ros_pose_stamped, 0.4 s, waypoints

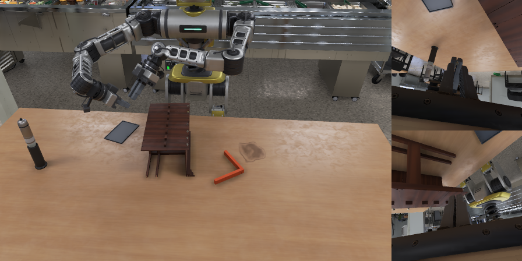R 416 -244 213, -49 51 -71, -72 -69 0, 2. L 392 -218 240, 49 -51 -71, 72 69 1, 12. Base. Camera 1437 143 888, -79 -8 -61, -9 100 -1
right_pose: {position: {x: 0.4160, y: -0.2435, z: 0.2132}, orientation: {x: -0.850, y: 0.361, z: 0.352, w: 0.150}}
right_gripper: {position: 0.0016}
left_pose: {position: {x: 0.3919, y: -0.2184, z: 0.2405}, orientation: {x: 0.365, y: 0.849, z: -0.149, w: 0.353}}
left_gripper: {position: 0.0117}
base: {forward: 0.0000, left: 0.0000, turn_left: 0.000}

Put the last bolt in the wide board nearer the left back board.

right_pose: {position: {x: 0.4137, y: -0.2414, z: 0.2173}, orientation: {x: -0.849, y: 0.363, z: 0.353, w: 0.150}}
right_gripper: {position: 0.0002}
left_pose: {position: {x: 0.3919, y: -0.2186, z: 0.2409}, orientation: {x: 0.365, y: 0.849, z: -0.149, w: 0.353}}
